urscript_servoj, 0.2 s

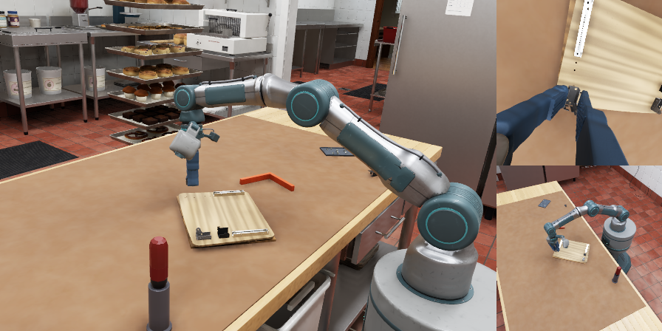R joints -5 56 48 7 83 -43, 730 91 71, -14 9 -99, -72 67 17, 20. Torso joints 6. Base. Camera -102 1007 609, 53 -77 -36, -81 -59 7
servoj([-0.0923, 0.9737, 0.8322, 0.1146, 1.4547, -0.7530])
rq_move(198)
set_torso([0.006])
set_base([0.000, 0.000, 0.0000])

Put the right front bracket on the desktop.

servoj([-0.0977, 1.0114, 0.8073, 0.1250, 1.4446, -0.8160])
rq_move(214)
